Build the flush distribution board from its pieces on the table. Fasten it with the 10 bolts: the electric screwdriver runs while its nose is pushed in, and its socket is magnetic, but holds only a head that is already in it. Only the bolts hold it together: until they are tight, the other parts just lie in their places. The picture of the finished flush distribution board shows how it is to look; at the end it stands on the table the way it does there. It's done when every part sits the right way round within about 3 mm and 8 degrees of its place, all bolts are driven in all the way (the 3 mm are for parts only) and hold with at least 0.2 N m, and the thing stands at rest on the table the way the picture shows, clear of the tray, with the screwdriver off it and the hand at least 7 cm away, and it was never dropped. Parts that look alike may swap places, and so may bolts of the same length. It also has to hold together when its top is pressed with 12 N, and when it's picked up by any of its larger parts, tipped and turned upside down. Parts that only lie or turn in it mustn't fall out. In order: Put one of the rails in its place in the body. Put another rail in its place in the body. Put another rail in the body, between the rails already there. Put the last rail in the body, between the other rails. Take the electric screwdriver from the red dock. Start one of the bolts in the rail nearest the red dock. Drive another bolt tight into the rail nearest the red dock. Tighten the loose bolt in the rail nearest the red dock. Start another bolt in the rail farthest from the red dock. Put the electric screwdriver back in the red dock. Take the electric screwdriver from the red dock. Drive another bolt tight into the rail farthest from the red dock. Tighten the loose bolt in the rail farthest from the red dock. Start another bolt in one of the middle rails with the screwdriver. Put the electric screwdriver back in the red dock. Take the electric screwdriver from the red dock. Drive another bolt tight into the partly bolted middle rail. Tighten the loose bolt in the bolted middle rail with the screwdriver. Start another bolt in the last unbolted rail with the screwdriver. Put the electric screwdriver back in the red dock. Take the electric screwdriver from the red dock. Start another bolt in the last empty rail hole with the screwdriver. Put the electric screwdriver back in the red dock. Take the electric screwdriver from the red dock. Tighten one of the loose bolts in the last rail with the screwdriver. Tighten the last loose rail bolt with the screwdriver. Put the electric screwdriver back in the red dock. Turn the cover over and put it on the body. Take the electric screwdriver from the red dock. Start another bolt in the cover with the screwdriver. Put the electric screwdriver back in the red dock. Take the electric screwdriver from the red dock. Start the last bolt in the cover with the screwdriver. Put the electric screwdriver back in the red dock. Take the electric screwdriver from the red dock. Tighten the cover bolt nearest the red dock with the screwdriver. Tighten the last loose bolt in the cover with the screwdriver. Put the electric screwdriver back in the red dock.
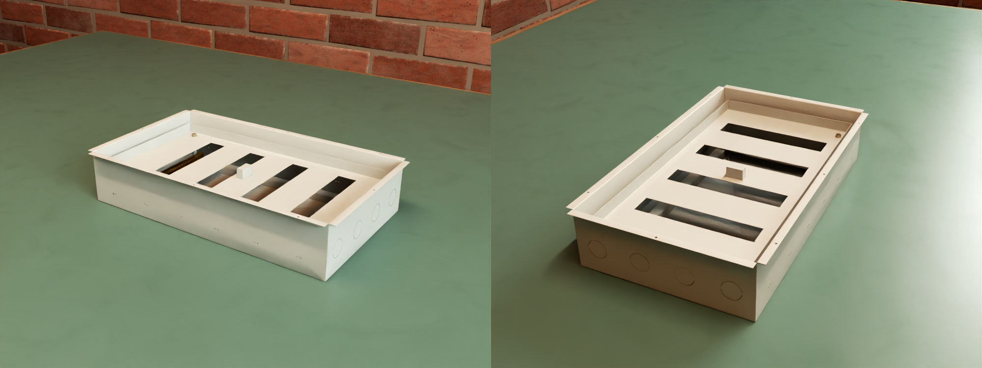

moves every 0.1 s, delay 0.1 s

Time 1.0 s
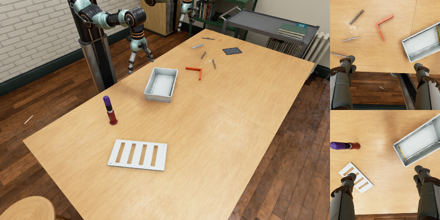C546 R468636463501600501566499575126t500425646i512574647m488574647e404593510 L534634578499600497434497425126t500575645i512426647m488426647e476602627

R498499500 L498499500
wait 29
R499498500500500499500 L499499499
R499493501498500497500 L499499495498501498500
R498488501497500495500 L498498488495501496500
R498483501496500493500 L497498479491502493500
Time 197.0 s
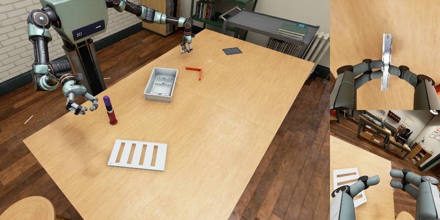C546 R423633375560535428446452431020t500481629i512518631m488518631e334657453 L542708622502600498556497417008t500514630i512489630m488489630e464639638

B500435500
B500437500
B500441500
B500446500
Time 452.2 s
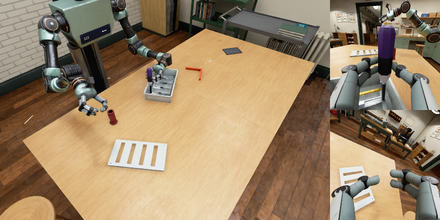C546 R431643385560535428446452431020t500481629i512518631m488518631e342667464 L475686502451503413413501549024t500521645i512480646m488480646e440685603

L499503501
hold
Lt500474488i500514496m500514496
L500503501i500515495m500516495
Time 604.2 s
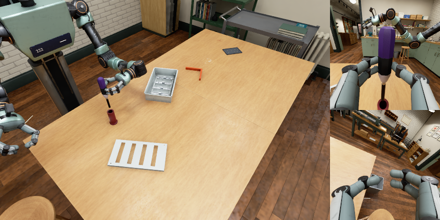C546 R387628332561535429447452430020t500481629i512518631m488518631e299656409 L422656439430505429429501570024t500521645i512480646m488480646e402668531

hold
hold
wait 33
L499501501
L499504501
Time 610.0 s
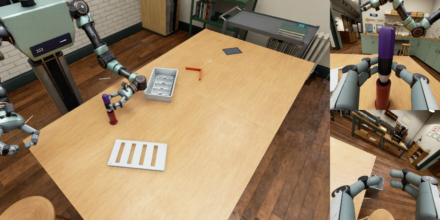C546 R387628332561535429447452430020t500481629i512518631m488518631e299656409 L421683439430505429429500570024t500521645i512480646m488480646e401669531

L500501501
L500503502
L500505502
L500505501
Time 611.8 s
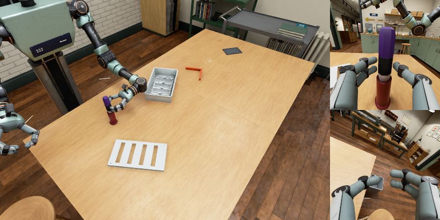C546 R387628332561535429447452430020t500481629i512518631m488518631e299656409 L421686439430505429429500570036t500527646i512474647m488474646e402668531

hold
hold
hold
Lt500504500i500496500m500495500
Lt500506500i500494500m500494500
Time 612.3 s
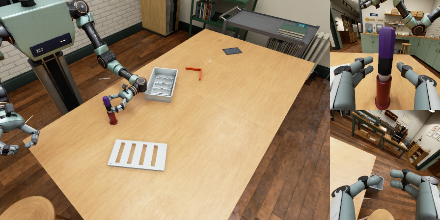C546 R387628332561535429447452430020t500481629i512518631m488518631e299656409 L421686439430505429429500570052t500535646i512466647m488466646e402668531

hold
hold
L500499501
hold
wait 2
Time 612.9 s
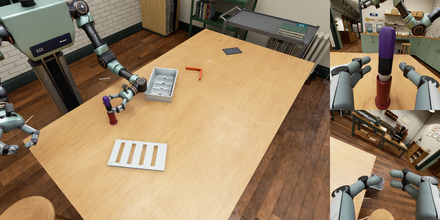C546 R387628332561535429447452430020t500481629i512518631m488518631e299656409 L422686439430505429429500570063t500541646i512460647m488460646e402668531

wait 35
L500499502
L500499502500500499500
L500500502501500498500
L499500501501500498500
L498500500501500498500
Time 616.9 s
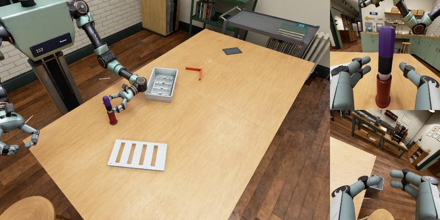C546 R387628332561535429447452430020t500481629i512518631m488518631e299656409 L422687439430507429429501570063t500541646i512460647m488460646e402668531

L497500499
L497500499
L498499499
hold
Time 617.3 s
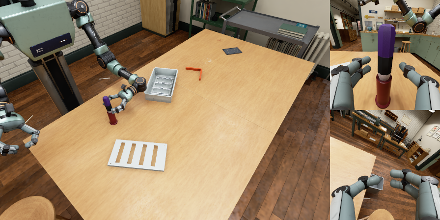C546 R387628332561535429447452430020t500481629i512518631m488518631e299656409 L421687438430508429429501570063t500541646i512460647m488460646e401669531

hold
L499499501
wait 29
L500498501
Lt500495500i500505500m500505500
hold
Lt500495500i500505500m500505500
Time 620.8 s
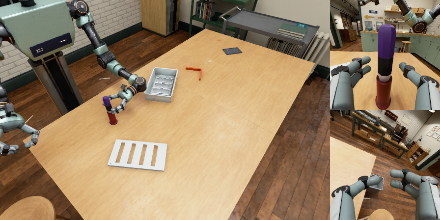C546 R387628332561535429447452430020t500481629i512518631m488518631e299656409 L421687438430508429429501570062t500540646i512461647m488461646e401669530

L500499501t500495500i500505500m500505500
Lt500495500i500505500m500505500
Lt500494500i500505500m500505500
Lt500494500i500505500m500505500
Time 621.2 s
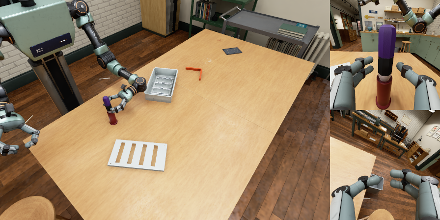C546 R387628332561535429447452430020t500481629i512518631m488518631e299656409 L421687438430508429429501570050t500534646i512467647m488467647e401668530

Lt500494500i500505500m500505500
Lt500494500i500505500m500505500
Lt500494500i500505500m500505500
Lt500494500i500505500m500505500
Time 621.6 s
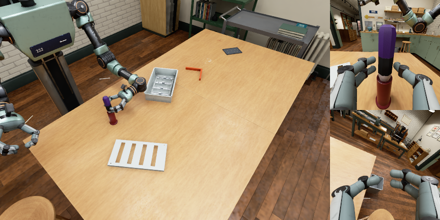C546 R387628332561535429447452430020t500481629i512518631m488518631e299656409 L421687438430508429429501570037t500527646i512472647m488473647e401668530

Lt500494500i500505500m500505500
Lt500499499i500505500m500505500
Lt500500499i500505500m500505500
Lt500492498i500504499m500504499
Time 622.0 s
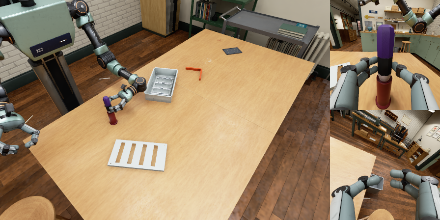C546 R387628332561535429447452430020t500481629i512518631m488518631e299656409 L421687438430508429429501570028t500522646i512477647m488478647e401668530

Lt500482494i500509497m500509497
Lt500474489i500515494m500515494
Lt500474488i500518493m500517493
Lt500475489m500518493
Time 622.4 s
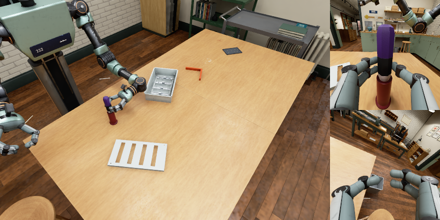C546 R387628332561535429447452430020t500481629i512518631m488518631e299656409 L421687438430508429429501570025t500521645i512478647m488479647e401668530

hold
hold
hold
hold
hold
hold
hold
hold
hold
Li500519493
hold
hold
hold
hold
hold
Lt500476490
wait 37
Lm500518493
hold
hold
hold
hold
hold
Lt500477490
hold
L500498501
L500496501
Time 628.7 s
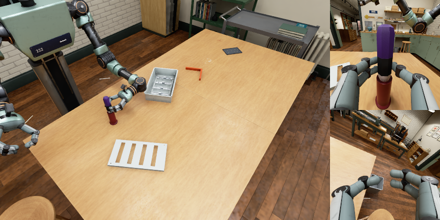C546 R387628332561535429447452430020t500481629i512518631m488518631e299656409 L421687438430508429429501570024t500520645i512479646m488479646e401668530

L500492501
L500487501
L499481501
L499476501
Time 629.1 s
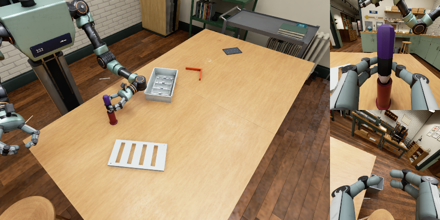C546 R387628332561535429447452430020t500481629i512518631m488518631e299656409 L421683438430508429429501570024t500520645i512479646m488479646e401669531

L499471500
L499466499
L500464499
L500462500499500499500
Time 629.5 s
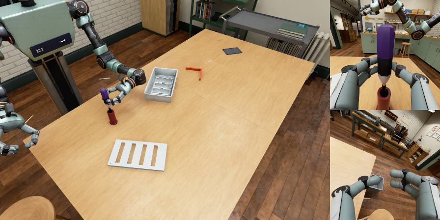C546 R387628332561535429447452430020t500481629i512518631m488518631e299656409 L421671437430508429429501570024t500520645i512479646m488479646e400669531

L500463501497500497500
L501467502494500496500
L501475502492500496500
L500482502491500496500
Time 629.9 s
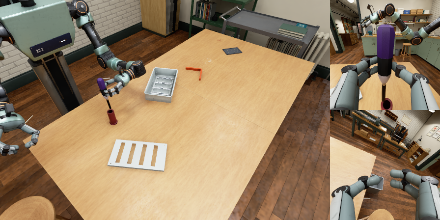C546 R387628332561535429447452430020t500481629i512518631m488518631e299656409 L421656437430507428429509570024t500520645i512479646m488479646e402668530

L498489501492500497500
L498495501495500499500
L498498501497500500500
hold
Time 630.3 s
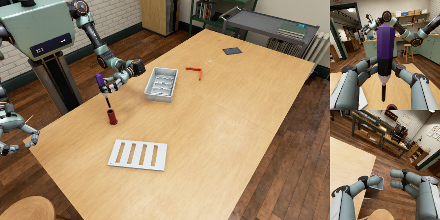C546 R387628332561535429447452430020t500481629i512518631m488518631e299656409 L421652437431503428429518569024t500520645i512479646m488479646e402668530

Lt500477491
hold
hold
hold
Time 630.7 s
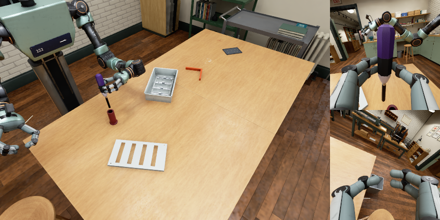C546 R387628332561535429447452430020t500481629i512518631m488518631e299656409 L421653437431502428429518568024t500520646i512479646m488479646e401668530

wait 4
B500503500
B500508500
B501514500
B501518500
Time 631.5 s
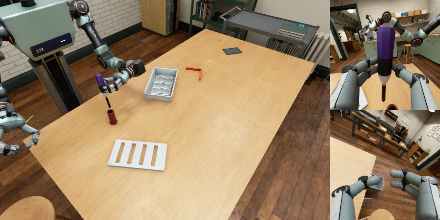C546 R387629333561535429447452430020t500481629i512518631m488518631e300656410 L422653438431503428429518569024t500521646i512479646m488479646e402668531

B501523500
B501528500
L499498501 B502533500
B502537500
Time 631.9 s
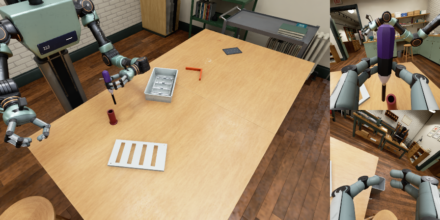C546 R394628340561535429447452430020t500481629i512518631m488518631e307656417 L429653445431503428429518569024t500521646i512479646m488479646e409668538

B502541500
B502545500
B503549500
B503553500
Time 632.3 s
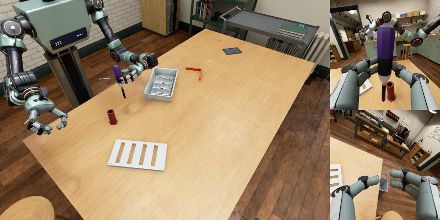C546 R406628353561535429447452430020t500481629i512518631m488518631e319656430 L441653458431503428429518569024t500521646i512479646m488479646e421668551

B503555500
B502558500
B503563500
B503565500
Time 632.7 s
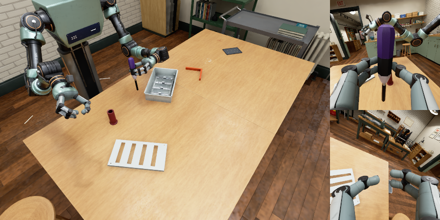C546 R423628371561535429447452430020t500481629i512518631m488518631e335656448 L457653476431503428429518569024t500521646i512479646m488479646e438668569

B503566501
B503570501
B504570500
B504571500
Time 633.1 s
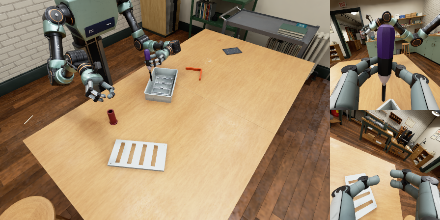C546 R444628393561535429447452430020t500481629i512518631m488518631e356656470 L478653498431503428429518568024t500521646i512479646m488479646e458668591

B504572500
B504574500
B503573500
B503574500
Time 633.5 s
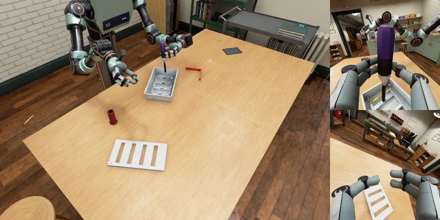C546 R466628416561535429447452430020t500481629i512518631m488518631e377656493 L500653521431502428429518568024t500521646i512479646m488479646e480668614

B504574500
B504573500
B503572500
B503571500
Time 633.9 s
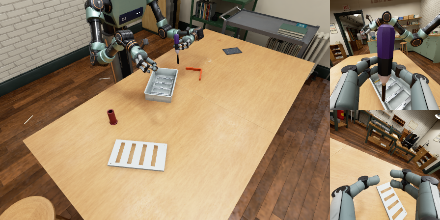C546 R488628440561535429447452430020t500481629i512518631m488518631e400656516 L522653545431502428429518568024t500521646i512479646m488479646e502668638

B503569500
B503565501
B503565501
B504562500
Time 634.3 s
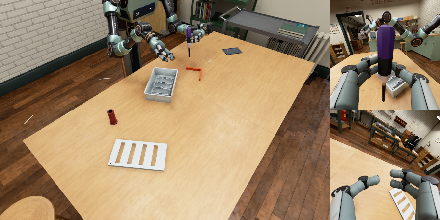C546 R509628463561535429447452430020t500481629i512518631m488518631e420656539 L543653568431502428429518568024t500521646i512479646m488479646e523668660

Li500519493 B503557500
B503554500
B503551500
B502548500
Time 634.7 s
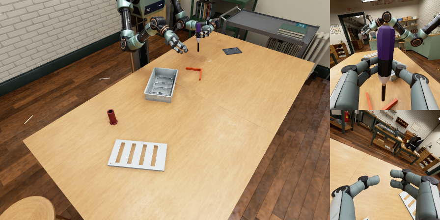C546 R527628482561535429447452430020t500481629i512518631m488518631e439656558 L561653587431502428429518568024t500521646i512479646m488479646e541668680

B502545500
B502541500
B502536500
B501532500
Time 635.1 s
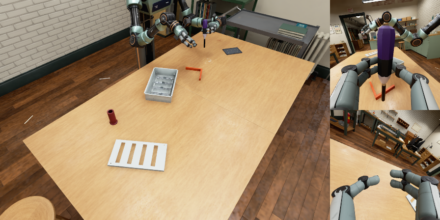C546 R540628497561535429447452430020t500481629i512518631m488518631e452656573 L574653602431502428429518568024t500521646i512479646m488479646e554668694

B501527500
B501522500
B501517500
B501513500
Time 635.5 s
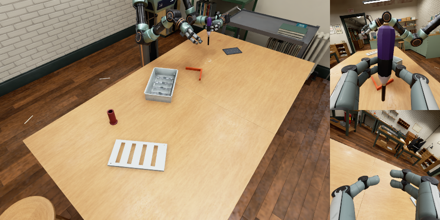C546 R549628506561535429447452430020t500481629i512518631m488518631e460656582 L583653611431502428429518568024t500521646i512479646m488479646e563668703

B501507500
hold
hold
hold
